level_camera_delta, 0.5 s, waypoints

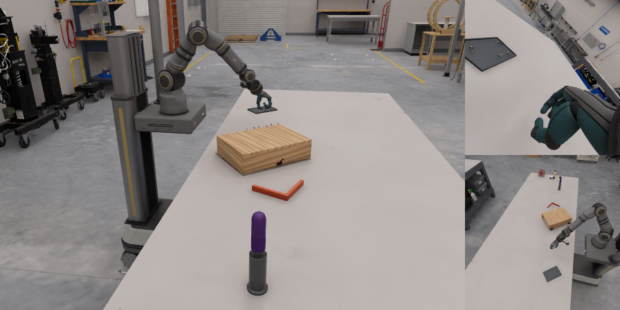R 158 539 1828, -2 100 2, 93 1 37, 4, tips 14 28 91, 15 51 92, 6 37 62. Base. Camera 607, 0 40 92, 100 1 0

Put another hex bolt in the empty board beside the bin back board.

R553522688507550500499t500500500i500500500m500500500 B500500500
